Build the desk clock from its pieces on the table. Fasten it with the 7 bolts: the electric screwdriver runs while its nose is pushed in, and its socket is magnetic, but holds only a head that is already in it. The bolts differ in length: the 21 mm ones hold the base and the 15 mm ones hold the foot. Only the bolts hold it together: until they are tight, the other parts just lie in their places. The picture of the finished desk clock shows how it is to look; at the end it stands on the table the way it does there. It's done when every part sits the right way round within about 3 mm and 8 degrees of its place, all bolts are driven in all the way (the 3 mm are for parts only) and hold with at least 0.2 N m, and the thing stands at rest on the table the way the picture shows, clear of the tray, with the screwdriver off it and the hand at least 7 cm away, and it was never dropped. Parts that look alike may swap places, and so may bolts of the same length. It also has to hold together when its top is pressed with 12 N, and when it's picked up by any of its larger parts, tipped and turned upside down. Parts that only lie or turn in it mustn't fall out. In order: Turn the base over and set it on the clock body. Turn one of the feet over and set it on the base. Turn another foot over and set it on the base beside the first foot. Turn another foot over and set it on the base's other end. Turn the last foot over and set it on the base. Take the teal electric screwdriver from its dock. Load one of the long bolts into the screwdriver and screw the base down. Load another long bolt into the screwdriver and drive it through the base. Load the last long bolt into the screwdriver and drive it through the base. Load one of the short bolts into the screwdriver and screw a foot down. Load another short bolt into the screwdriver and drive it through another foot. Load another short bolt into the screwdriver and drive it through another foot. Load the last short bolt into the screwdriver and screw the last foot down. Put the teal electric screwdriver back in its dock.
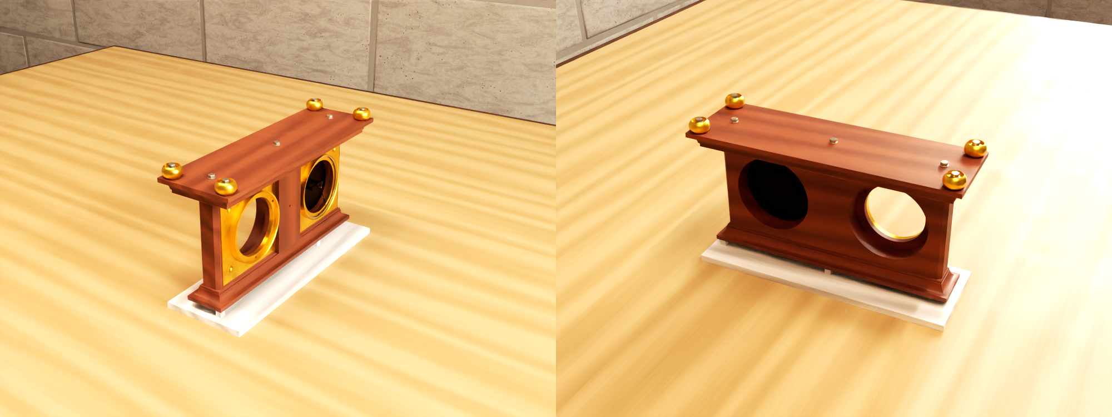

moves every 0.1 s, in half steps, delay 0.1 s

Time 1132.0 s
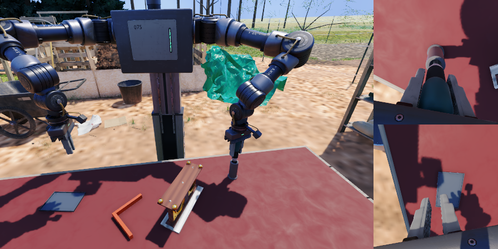C528 R380609397500600500526500404016e336506421 L551632417500600501412500453034e597524430

L500510500
L503510499
L502508501
L502508501
L499508502
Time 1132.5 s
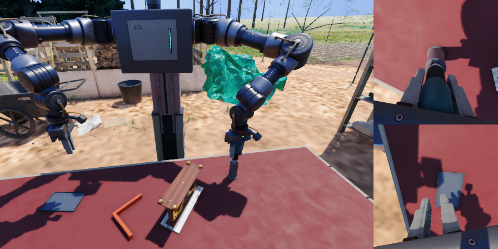C528 R380609397500600500526500404016e336506421 L551635417500600501412500453034e596525430

L499510502
L499510502
L499510502
L500498500500500500500
L501498503
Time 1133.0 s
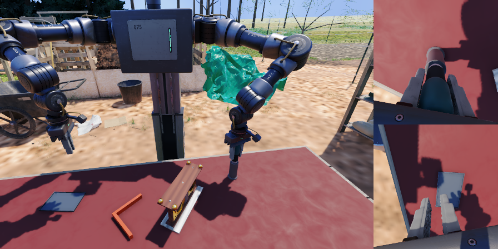C528 R380610397500600500526500404016e336506421 L551636417500600500412500453034e596526430

hold
hold
hold
hold
hold
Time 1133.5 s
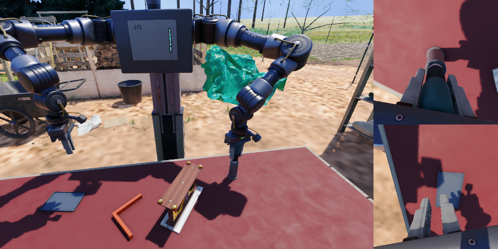C528 R380609397500600500526500404016e336506421 L551636417500600500412500453034e596526430

hold
L501500503503500499528
hold
hold
hold
hold
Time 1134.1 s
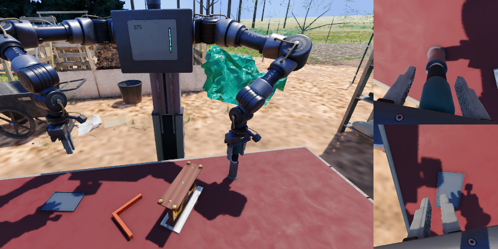C528 R380609397500600500526500404016e336506421 L551636417500600501412501453062e596526430

hold
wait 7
L500496500
L500486500
L500472500
L499454502
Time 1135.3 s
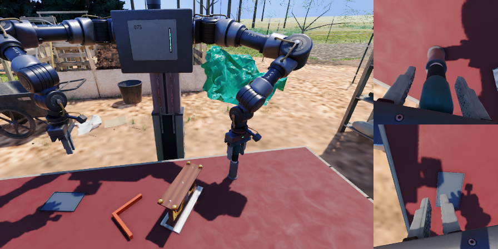C528 R380609397500600500526500404016e336506421 L551633417500600501412501453062e597525430

L497440501
L498430499
L498428499
L500428500500500500500
L500432500e509456505
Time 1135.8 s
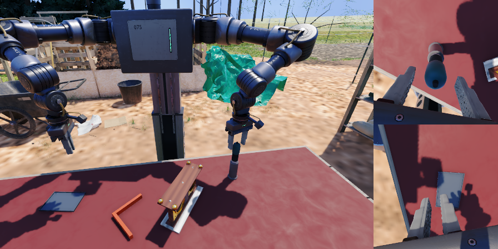C528 R380610397500600500526500404016e336506421 L551617417500600500412500453062e600516433

L500446500
L498462499
L497478501
hold
hold
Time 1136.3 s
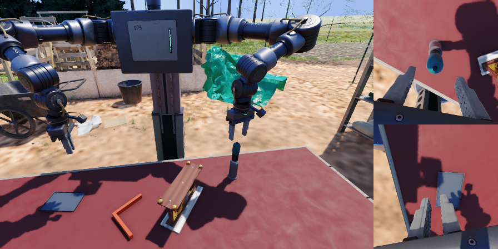C528 R380609397500600500526500404016e336506421 L550608417500600500412500453062e601510433

hold
hold
L500500500
hold
hold
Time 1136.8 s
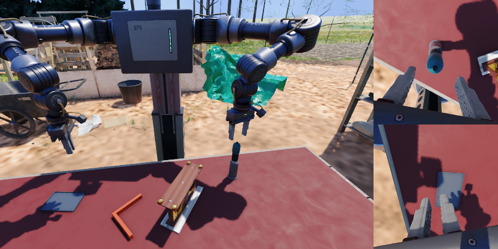C528 R380609397500600500526500404016e336506421 L550608417500600500412500453062e601510433

hold
hold
hold
hold
hold
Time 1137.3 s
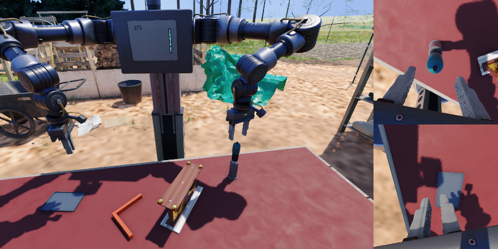C528 R380609397500600500526500404016e336506421 L550609417500600500412500453062e601510433

done
